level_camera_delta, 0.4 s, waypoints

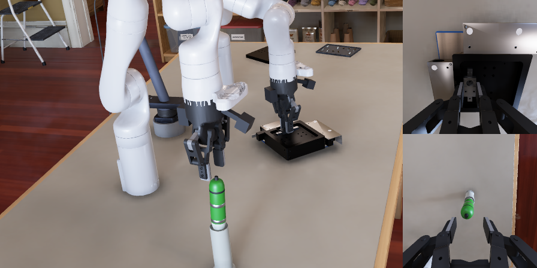R -48 586 1055, 0 100 0, -50 0 -86, 50. L 153 784 1599, 1 100 -1, 41 -1 -91, 22. Camera 851, -5 44 90, 99 12 0

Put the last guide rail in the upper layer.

L500503500500500500478
